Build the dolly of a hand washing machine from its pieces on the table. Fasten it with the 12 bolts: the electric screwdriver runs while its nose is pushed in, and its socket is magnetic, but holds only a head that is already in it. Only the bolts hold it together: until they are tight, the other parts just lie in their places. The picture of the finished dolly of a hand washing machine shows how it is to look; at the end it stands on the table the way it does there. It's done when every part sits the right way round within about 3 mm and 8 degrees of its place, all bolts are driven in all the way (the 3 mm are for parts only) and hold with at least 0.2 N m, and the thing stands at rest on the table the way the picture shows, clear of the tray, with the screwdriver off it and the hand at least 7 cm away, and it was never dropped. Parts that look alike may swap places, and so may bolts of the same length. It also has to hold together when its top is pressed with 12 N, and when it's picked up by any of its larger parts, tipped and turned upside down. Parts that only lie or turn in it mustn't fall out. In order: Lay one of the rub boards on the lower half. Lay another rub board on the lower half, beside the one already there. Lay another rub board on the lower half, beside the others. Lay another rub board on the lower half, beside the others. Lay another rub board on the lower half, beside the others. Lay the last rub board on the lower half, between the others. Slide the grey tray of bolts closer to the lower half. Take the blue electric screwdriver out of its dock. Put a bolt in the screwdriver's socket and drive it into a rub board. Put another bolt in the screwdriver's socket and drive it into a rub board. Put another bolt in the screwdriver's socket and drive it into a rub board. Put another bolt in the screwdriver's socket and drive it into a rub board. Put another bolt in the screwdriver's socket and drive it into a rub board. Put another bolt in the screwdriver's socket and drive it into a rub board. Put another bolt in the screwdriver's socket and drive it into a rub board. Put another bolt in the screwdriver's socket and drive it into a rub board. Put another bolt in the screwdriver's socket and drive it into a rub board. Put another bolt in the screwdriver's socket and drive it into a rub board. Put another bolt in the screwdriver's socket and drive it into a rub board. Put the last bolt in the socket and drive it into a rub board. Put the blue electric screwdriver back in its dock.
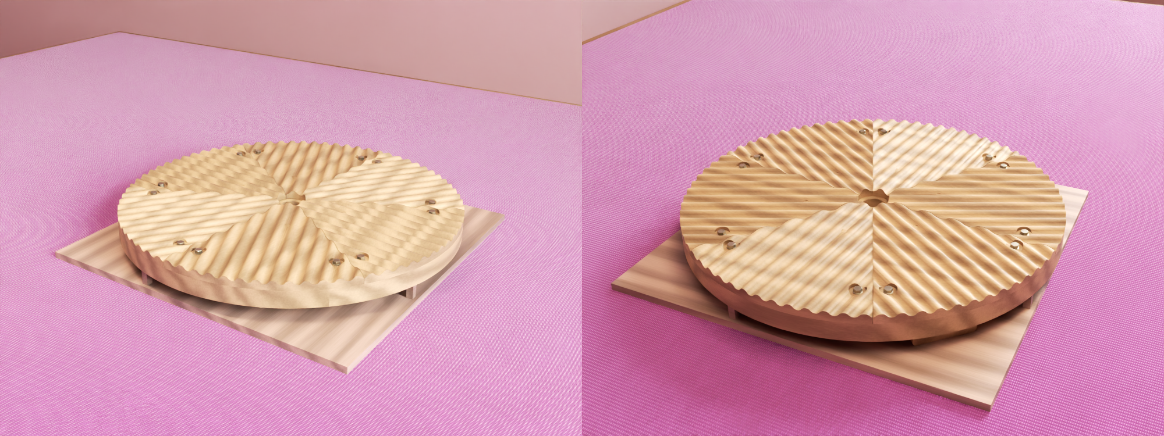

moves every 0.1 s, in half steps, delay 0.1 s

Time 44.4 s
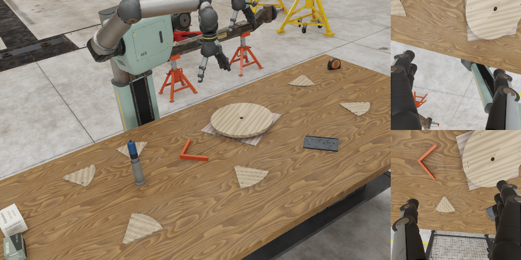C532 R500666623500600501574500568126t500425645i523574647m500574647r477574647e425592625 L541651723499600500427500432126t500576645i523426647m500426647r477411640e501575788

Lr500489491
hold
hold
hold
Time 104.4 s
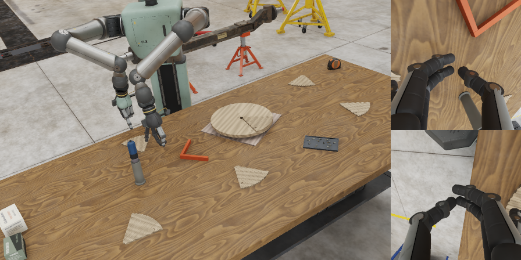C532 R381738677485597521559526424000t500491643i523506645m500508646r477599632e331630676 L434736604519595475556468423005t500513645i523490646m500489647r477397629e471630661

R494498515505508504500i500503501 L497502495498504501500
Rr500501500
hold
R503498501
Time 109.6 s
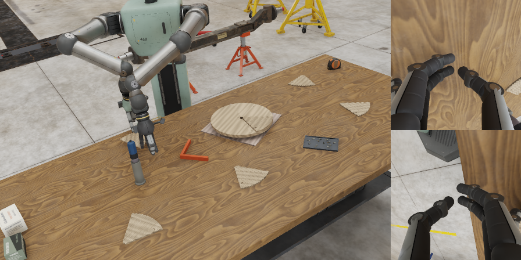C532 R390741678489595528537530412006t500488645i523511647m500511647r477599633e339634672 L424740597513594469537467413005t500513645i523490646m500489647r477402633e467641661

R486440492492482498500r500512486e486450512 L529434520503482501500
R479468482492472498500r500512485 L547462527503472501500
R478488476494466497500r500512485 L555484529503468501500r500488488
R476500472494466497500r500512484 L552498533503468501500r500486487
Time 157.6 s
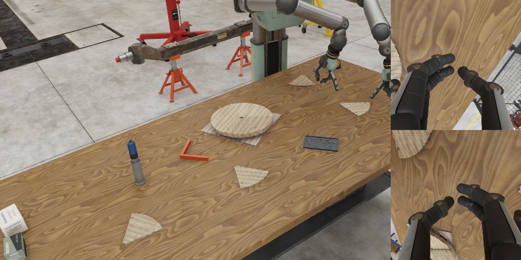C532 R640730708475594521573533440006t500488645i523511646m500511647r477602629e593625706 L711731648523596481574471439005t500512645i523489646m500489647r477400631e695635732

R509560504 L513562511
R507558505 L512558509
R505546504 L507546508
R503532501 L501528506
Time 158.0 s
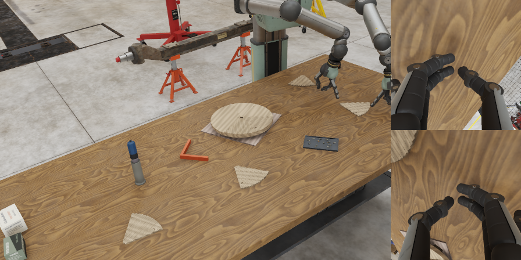C532 R642743708474594521573533440006t500488645i523511646m500511647r477602629e597634707 L714743649522596482574471439005t500512645i523489646m500489647r477400631e695644732

R500524500e513514507 L499520507
R498518501 L498516505e480524497
R500514500 L497516506
R502510499 L490508508
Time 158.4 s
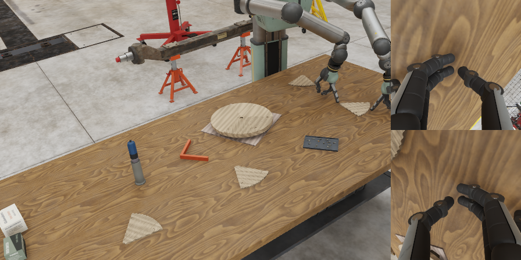C532 R642747708474594521573533440006t500488645i523511646m500511647r477602629e600637709 L714748650522596481574471439005t500512645i523489646m500489647r477400631e694649732

R502506499 L487506514
R504498495 L487494514r500498498
R506496494 L487496514
R506496494r500499501 L488496511r500498498
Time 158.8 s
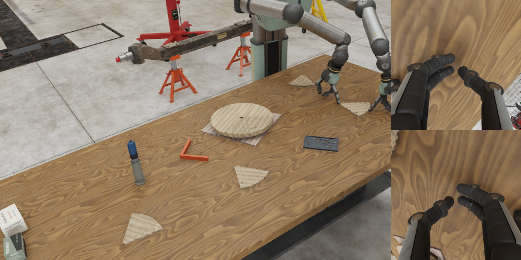C532 R643749707475594521573533440006t500488645i523511646m500511647r477601630e601638710 L712749651523596481574471440005t500513645i523489646m500489647r477401633e695648733

R506496494r500500501 L490496510
Rr500502499 L491498509r500494495
R502498499r500504497 Lr500493493
Rr500508493 Lr500491492
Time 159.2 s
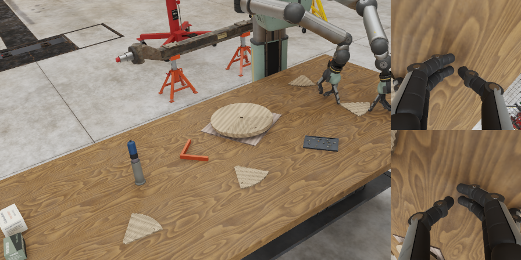C532 R645749706475594521573533440006t500488645i523511646m500511647r477596635e603638711 L711749653523596481574471440005t500513645i523489646m500489647r477405636e697647733

Rr500510492 Lr500491491
Rr500511491 Lr500489490
Rr500511490 Lr500489489
Rr500512489 Lr500488488
R500496500r500511490 L493496504r500487487
R500488500r500512489 L493488504r500486486
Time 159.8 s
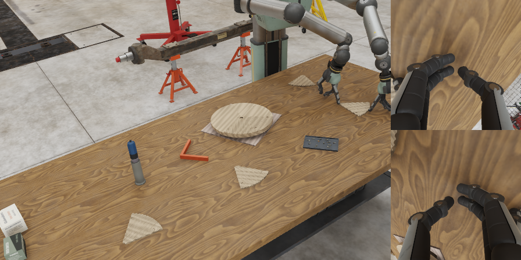C532 R644749706474594521572533439006t500488645i523511646m500511647r477597634e603639711 L711749653523596481574470440005t500513645i523489646m500489647r477405636e697647734

R499478498r500512489 L495478503r500486485
R500464500r500513488 L493466504r500485485
R500448500r500513487 L493450504r500485484
R499426498499498498500r500514487 L494430506503500505500r500485483
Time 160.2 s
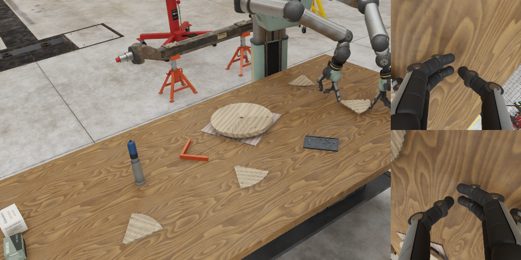C532 R644743707474594522572534440006t500488645i523511646m500511647r477598633e602636710 L711744652523595481574470440005t500513645i523489646m500489647r477404635e699644734

R489418488499492498500 L492426511506496506500r500484483
R465432474499480498500r500515484 L485442522506484506500r500484482
R445458462501472497500r500516484 L481466531507474508500r500484482
R437480452501468497500r500516483 L476486536505470509500r500484482
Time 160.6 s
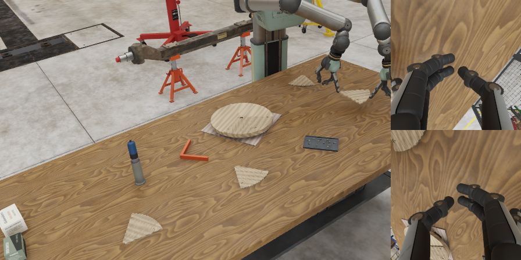C532 R639729703472594519577534446006t500488645i523511646m500511647r477598633e597625708 L711731655522596485580473447005t500513645i523489646m500489647r477403634e701636735

R440492448499464498500r500515484 L474500539505470509500r500484482
R444496448498464496500 L472506540505470509500r500485482
R448496446498466496500 L470504541505468509500r500485482
R451496447498466496500r500516483e479478495 L466502542504468507500r500485482e503502501
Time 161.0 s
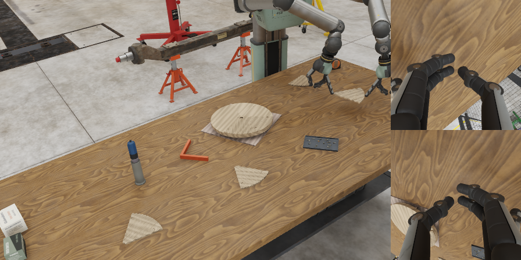C532 R625728692469594513588534466006t500488645i523511646m500511647r477598633e589620704 L708731662520598492592478467005t500513645i523489646m500489647r477403634e704636736

R452496446498464496500r500517482 L460502540502470508500r500485482e504494503
R456496444498464496500 L457500542501470506500r500485482e503490501
R460496444498464496500r500517481e475502491 L454498541502470504500r500485482e497486499
R465498444500464496500r500519479e466518489 L450502541501470502500r500485482e495488498
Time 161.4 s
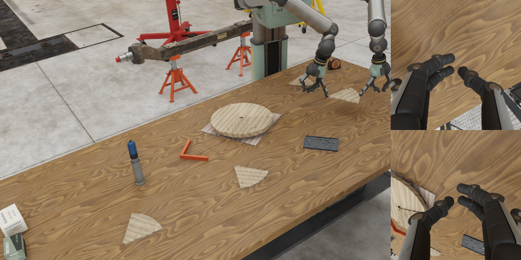C532 R614728680467594505593534488006t500488645i523511646m500511647r477598633e585614703 L701731671518598498598482491005t500513645i523489646m500489647r477402633e707634738

R466498446501464497500e466518489 L447500540501470502500r500485482e492488498
R469492444498464496500 L445494537500470504500r500485482e488478495
R472496445500464496500r500519478e477502492 L443494538500470504500r500485482e485480493
R477498446500464496500r500520477e476512490 L439496538501470502500r500485482e482486492
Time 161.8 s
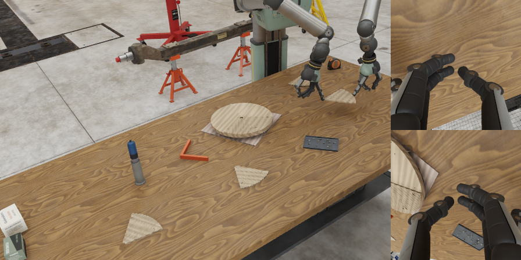C532 R605728667467594497594534511006t500488645i523511646m500511647r477600631e578616700 L693732679518598502597481514005t500513645i523489646m500489647r477402634e707630738

R482496446500464496500e475514488 L438498536501468502500r500485482e478488489
R484498445500462496500r500519477e475516488 L433498532500468504500r500485482
R486498449501462497500e477518492 L430498531500470504500r500485482e476490490
R489498451501464497500e477522492 L426498531499470503500r500485482
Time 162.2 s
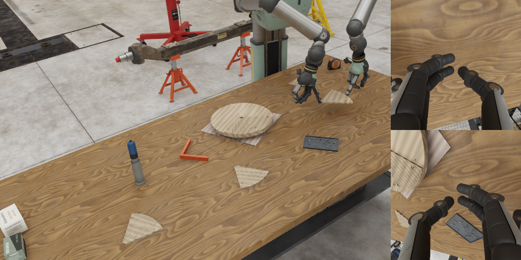C532 R599728654469594489588533534006t500488645i523511646m500511647r477602629e572618698 L681732687517598507591481538005t500513645i523489646m500489647r477403634e704627737

R492496452500464496500r500518478e476522490 L426494527497470504500r500484482e472494486
R495498453501464497500 L422494524497470504500r500484481e466490484
R498500458501464497500e488516495 L423496522499472503500r500484481
R502500462501466497500 L428496519497474504500r500484481e467502486
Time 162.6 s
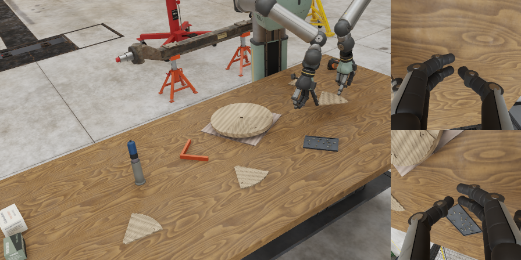C532 R596728642472594482577534554006t500488645i523511646m500511647r477603628e567621696 L668732694516598511579481558005t500513645i523489646m500489647r477404635e699625734

R503500473503472496500r500517479e488520495 L440496512497478504500r500483481e471494489
R507496483503478496500 L451494506497484504500r500483481
R507502492501484497500r500516480e494518497 L465496503497490504500r500483481e481496494
L478494498r500483481
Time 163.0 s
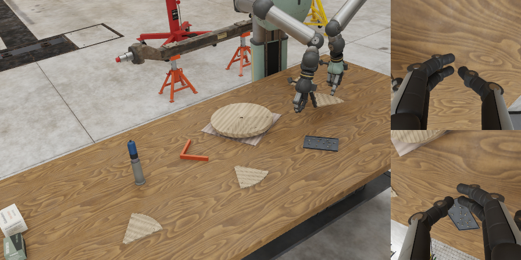C532 R595728634476594477568533565006t500488645i523511646m500511647r477604628e564624695 L657732697514598514569480570005t500513645i523489646m500489647r477404635e693625732

Rr500515481 Lr500483481
Lr500483481
Lr500483481
Rr500515481 Lr500483481 B500500499
Rr500515482 Lr500483481 B499498492
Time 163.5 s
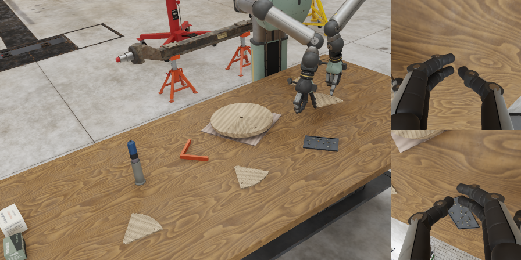C532 R595728633476594476567534566006t500488645i523511646m500511647r477604628e564625695 L657732697514598514568481571005t500513645i523489646m500489647r477404635e692624732

Lr500483481 B498495478
Lr500483481 B496492462
Lr500483481 B494490448
Rr500515482 L486494496r500483481 B493488439
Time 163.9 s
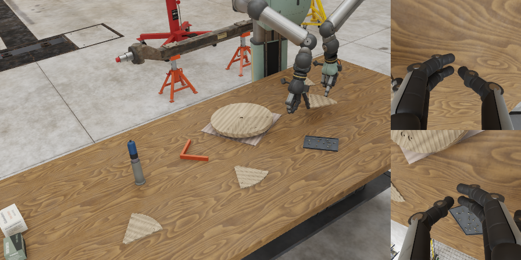C532 R582728635474594478571534562006t500488645i523511646m500511647r477603629e554625698 L648732694514598513572481567005t500513645i523489646m500489647r477404635e685624727

Lr500484481 B492487433
Lr500483481 B492486429
Rr500515482 Lr500483481 B492487433
Rr500514482 Lr500483481 B493488437
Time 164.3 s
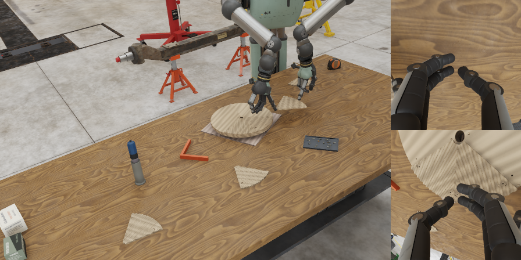C532 R541728644471594483582533547006t500488645i523511646m500511647r477604628e526625712 L616732690517598510584481551005t500513645i523489646m500489647r477404635e660624714

Lr500483481 B494490448
Rr500515481 Lr500484481 B496493462
Rr500514482 Lr500483481 B497495475
Lr500483481
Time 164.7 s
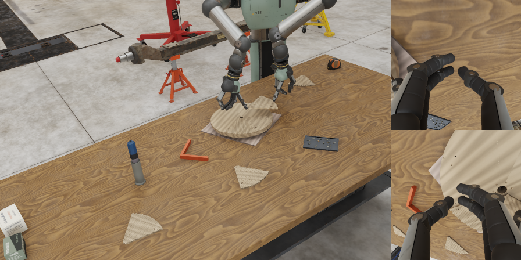C532 R509728658469594488588533533006t500488645i523511646m500511647r477604628e506625727 L591732691518598507591481537005t500513645i523489646m500489647r477404635e638624707

Lr500483481
Lr500483481
Rr500514482 Lr500483481
Rr500514482 Lr500483481
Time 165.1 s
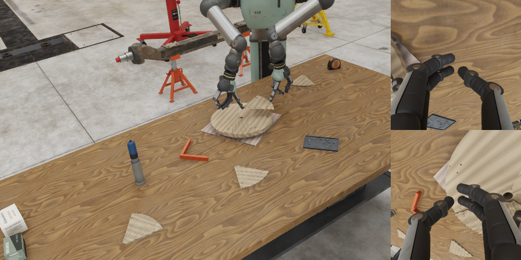C532 R506728659469594488589533532006t500488645i523511646m500511647r477603628e504625728 L589732691518598507591481536005t500513645i523489646m500489647r477404635e636624707

Rr500514482 Lr500483481
Rr500514482 Lr500483481
Rr500513482 Lr500483481
Rr500513483 Lr500483481
Rr500512484 Lr500483481
Rr500512484 Lr500484481
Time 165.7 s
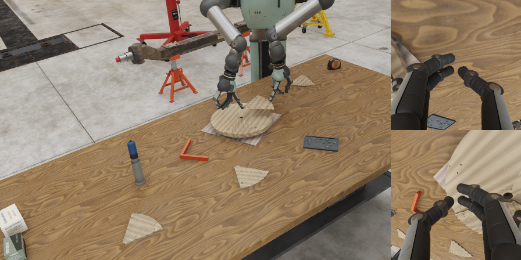C532 R506728659469594488589533532006t500488645i523511646m500511647r477603629e504625728 L589732691518598507591481536005t500513645i523489646m500489647r477404635e636624707

Rr500511485 Lr500484481
Rr500511485 Lr500484481
Rr500510486 Lr500484482
Rr500513483 Lr500484482
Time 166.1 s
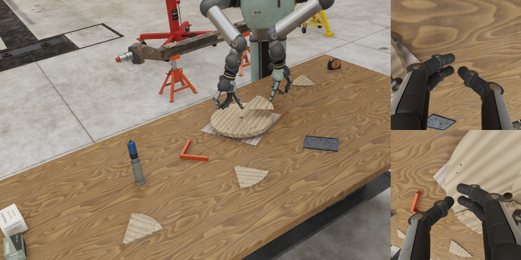C532 R506728659469594488589533532006t500488645i523511646m500511647r477601630e504625728 L589732691518598507591481536005t500513645i523489646m500489647r477403634e636624707

Rr500513483 Lr500484482
Rr500514482 Lr500485482
Rr500514482 Lr500485482
Rr500514482 Lr500485482
Rr500513482 Lr500485482
Rr500513482 Lr500485482
Rr500513482 Lr500485482
Rr500514482 Lr500485482
Rr500514482 Lr500485482
Rr500513482 Lr500485482
Rr500513482 Lr500485482
Rr500513482 Lr500485482
Rr500514482 Lr500485482
Rr500514482 Lr500485482
Rr500513482 Lr500485482
Rr500513482 Lr500485482
Rr500513482 Lr500485482
Rr500514482 Lr500485482
Rr500514482 Lr500485482
Rr500513482 Lr500485482
Rr500513482 Lr500485482
Rr500513482 Lr500485482
Rr500514482 Lr500485482
Rr500514482 Lr500485482
Rr500513482 Lr500485482
Rr500513482 Lr500485482
Rr500513482 Lr500485482
Rr500514482 Lr500485482
Rr500514482 Lr500485482
Rr500513482 Lr500485482
Rr500513482 Lr500485482
Rr500513482 Lr500485482
Rr500514482 Lr500485482
Rr500514482 Lr500485482
Rr500513482 Lr500485482
Rr500513482 Lr500485482
Rr500513482 Lr500485482
Rr500514482 Lr500485482
Rr500514482 Lr500485482
Rr500513482 Lr500485482
Rr500513482 Lr500485482
Rr500513482 Lr500485482
Rr500514482 Lr500485482
Rr500514482 Lr500485482
Rr500513482 Lr500485482
Rr500513482 Lr500485482
Rr500513482 Lr500485482
Rr500514482 Lr500485482
Rr500514482 Lr500485482
Rr500513482 Lr500485482
Rr500513482 Lr500485482
Rr500513482 Lr500485482
Rr500514482 Lr500485482
Rr500514482 Lr500485482
Rr500513482 Lr500485482
Rr500513482 Lr500485482
Rr500513482 Lr500485482
Rr500514482 Lr500485482
Rr500514482 Lr500485482
Rr500514482 Lr500485482
Rr500513482 Lr500485482
Rr500513482 Lr500485482
Rr500513482 Lr500485482
Rr500514482 Lr500485482
Rr500514482 Lr500485482
Rr500513482 Lr500485482
Rr500513482 Lr500485482
Rr500513482 Lr500485482
Rr500514482 Lr500485482
Rr500514482 Lr500485482
Rr500513482 Lr500485482
Rr500513482 Lr500485482
Rr500513482 Lr500485482
Rr500514482 Lr500485482
Rr500514482 Lr500485482
Rr500514482 Lr500485482
Rr500513482 Lr500485482
Rr500513482 Lr500485482
Rr500513482 Lr500485482
Rr500514482 Lr500485482
Rr500514482 Lr500485482
Rr500514482 Lr500485482
Rr500513482 Lr500485482
Rr500513482 Lr500485482
Rr500513482 Lr500485482
Rr500514482 Lr500485482
Rr500514482 Lr500485482
Rr500514482 Lr500485482
Rr500513482 Lr500485482
Rr500513482 Lr500485482
Rr500513482 Lr500485482
Rr500514482 Lr500485482
Rr500514482 Lr500485482
Rr500514482 Lr500485482
Rr500513482 Lr500485482
Rr500513482 Lr500485482
Rr500513482 Lr500485482
Rr500514482 Lr500485482
Rr500514482 Lr500485482
Rr500514482 Lr500485482
Rr500513482 Lr500485482
Rr500513482 Lr500485482
Rr500513482 Lr500485482
Rr500514482 Lr500485482
Rr500514482 Lr500485482
Rr500514482 Lr500485482
Rr500513482 Lr500485482
Rr500513482 Lr500485482
Rr500513482 Lr500485482
Rr500514482 Lr500485482
Rr500514482 Lr500485482
Rr500514482 Lr500485482
Rr500513482 Lr500485482
Rr500513482 Lr500485482
Rr500513482 Lr500485482
Rr500514482 Lr500485482
Rr500514482 Lr500485482
Rr500514482 Lr500485482
Rr500513482 Lr500485482
Rr500513482 Lr500485482
Rr500513482 Lr500485482
Rr500514482 Lr500485482
Rr500514482 Lr500485482
Rr500514482 Lr500485482
Rr500513482 Lr500485482
Rr500513482 Lr500485482
Rr500513482 Lr500485482
Rr500514482 Lr500485482
Rr500514482 Lr500485482
Rr500514482 Lr500485482
Rr500513482 Lr500485482
Rr500513482 Lr500485482
Rr500513482 Lr500485482
Rr500514482 Lr500485482
Rr500514482 Lr500485482
Rr500514482 Lr500485482
R510502506r500513482 L493498499r500485482
R511514508503498496500r500513482 L495508498r500485482
R512528509503498494500r500513482 L496518500500504500500r500485482
